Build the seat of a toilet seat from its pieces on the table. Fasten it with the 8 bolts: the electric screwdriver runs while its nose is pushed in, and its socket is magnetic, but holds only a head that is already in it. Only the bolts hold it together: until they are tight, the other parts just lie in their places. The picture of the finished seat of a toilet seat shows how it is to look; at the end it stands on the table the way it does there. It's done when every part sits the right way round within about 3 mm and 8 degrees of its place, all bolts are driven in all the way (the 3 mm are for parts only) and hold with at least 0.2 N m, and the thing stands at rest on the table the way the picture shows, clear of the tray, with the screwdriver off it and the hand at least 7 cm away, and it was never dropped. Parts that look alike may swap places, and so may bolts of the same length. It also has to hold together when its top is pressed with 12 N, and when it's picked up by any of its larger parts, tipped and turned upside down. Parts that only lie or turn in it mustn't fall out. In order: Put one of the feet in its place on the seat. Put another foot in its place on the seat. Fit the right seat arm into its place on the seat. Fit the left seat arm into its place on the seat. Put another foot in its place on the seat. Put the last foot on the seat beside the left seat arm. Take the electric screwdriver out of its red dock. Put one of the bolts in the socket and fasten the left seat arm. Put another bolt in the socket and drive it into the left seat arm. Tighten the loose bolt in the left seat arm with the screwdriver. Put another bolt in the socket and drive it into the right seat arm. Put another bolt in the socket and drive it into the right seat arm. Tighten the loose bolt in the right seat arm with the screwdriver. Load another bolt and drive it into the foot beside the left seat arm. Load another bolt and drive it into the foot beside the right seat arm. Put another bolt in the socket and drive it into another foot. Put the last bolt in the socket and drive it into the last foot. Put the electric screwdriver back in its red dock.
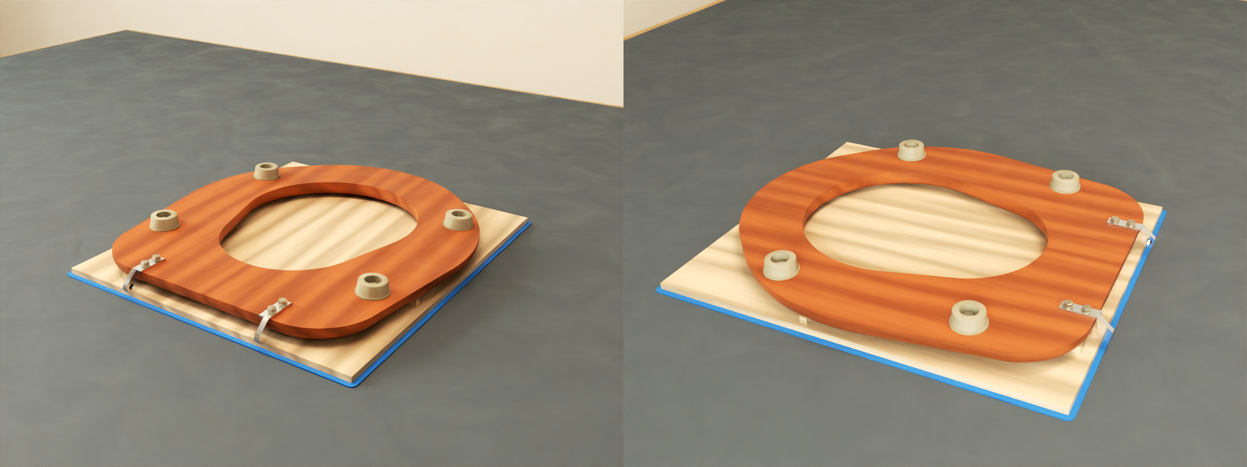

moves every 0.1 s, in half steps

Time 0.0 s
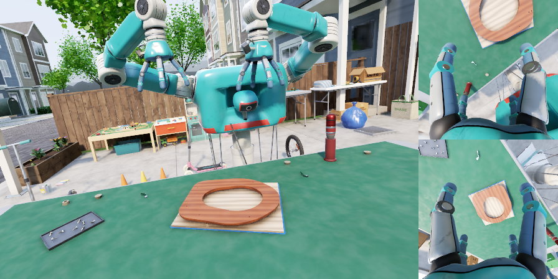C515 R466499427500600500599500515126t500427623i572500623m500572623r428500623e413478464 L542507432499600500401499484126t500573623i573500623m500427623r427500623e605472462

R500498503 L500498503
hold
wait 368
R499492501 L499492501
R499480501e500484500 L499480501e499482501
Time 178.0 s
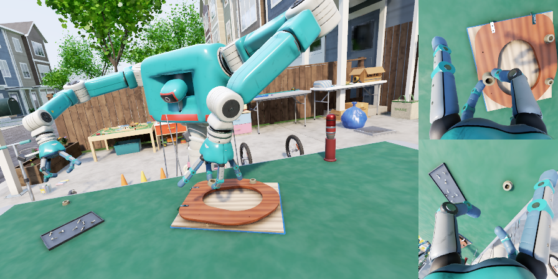C515 R359568437526595481528511595038t500474611i594500610m500525611r404500609e345493517 L498566385479596517469477592019t500516623i585500617m500484623r417500618e565470392

R480554506519482535500e520498453 L581556480474522473500
R483554503518482533500 L572558482477520475500e493510496
R486550503516484529500 L560556485481518479500
R489544503512488522500 L545546487487514485500
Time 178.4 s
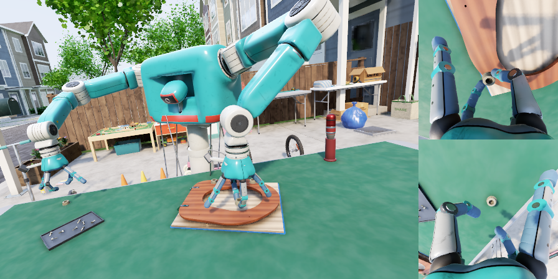C515 R354580438505600496514503599038t500474611i594500610m500525611r404500609e350495507 L513579380497600503481497598019t500516623i585500617m500484623r417500618e564473392

R493536504509492517500 L534540493493508490500
R497526503507494510500 L521530498497504494500
R499514501 L511518500
R501506501 L503506500
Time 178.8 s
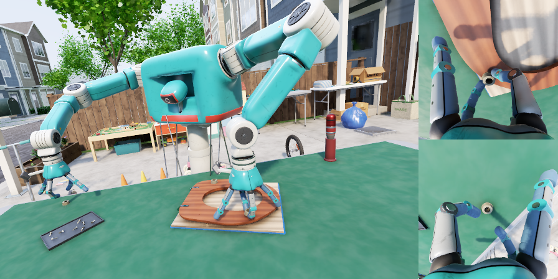C515 R353586439499600501510500599038t500474611i594500610m500525611r404500609e353498503 L517585379501600501484499599019t500516623i585500617m500484623r417500618e563476390

hold
R501496501
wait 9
L501498501
L501500501
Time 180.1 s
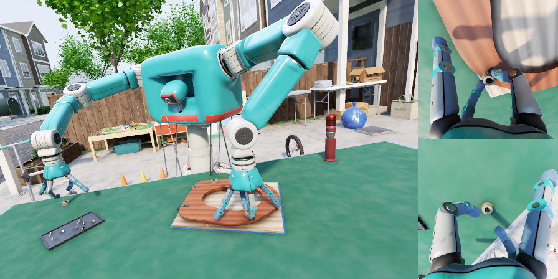C515 R353586439500600500510500599038t500474611i594500610m500525611r404500609e353498503 L517585379501600501483499599019t500516623i585500617m500484623r417500618e563477390

L502504504
L502506504
L501506501503500500500
L501504501
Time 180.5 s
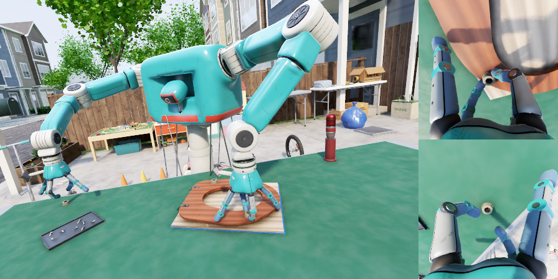C515 R353586439500600500510500599038t500474611i594500610m500525611r404500609e353498503 L517587379501600502483498599019t500516623i585500617m500484623r417500618e562478390

L501500501500500500500m500506498
hold
L503502503t500497499i502500499m500503499
Lt500499500i501500500m500501500
Lt500501500m500499500
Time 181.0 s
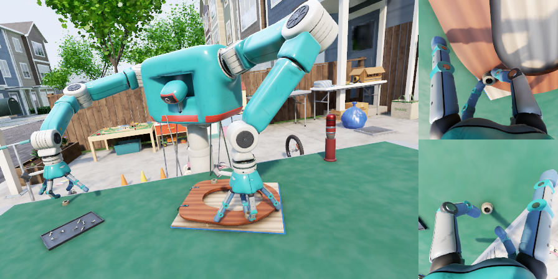C515 R353586439500600500510500599038t500474611i594500610m500525611r404500609e353498503 L517587379500600501483499599018t500516623i585500617m500484623r417500618e562478390

Lt500503500m500497500
Lt500505500m500496500
Lm500496500
Lt500504501i501500499m500496501
Lt500504501m500496501
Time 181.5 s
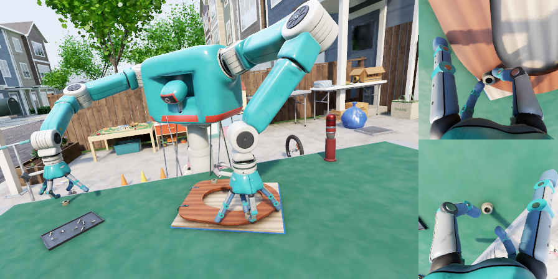C515 R353586439500600500510500599038t500474611i594500610m500525611r404500609e353498503 L517588379500600502483499599024t500518622i584500618m500481622r417500618e562478390

Lt500509501i505500497m500494500r496500497
Lt500511501i505500497m500495500r491500494
Lt500511502i510500493r490500493
Lt500509502i507500495r491500493
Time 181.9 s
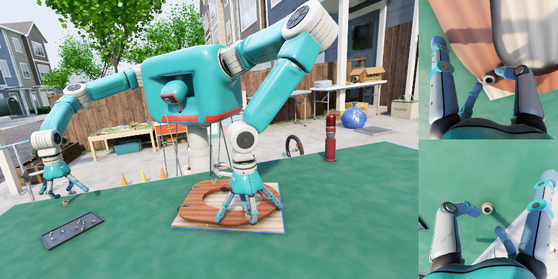C515 R353586439500600500510500599038t500474611i594500610m500525611r404500609e353498503 L517588379500600502483498599036t500525622i587500616m500476623r409500613e562478390

L500494503
L502486504i504500497r497500497
L502472504t500502501i504500497
L500456503t500496500
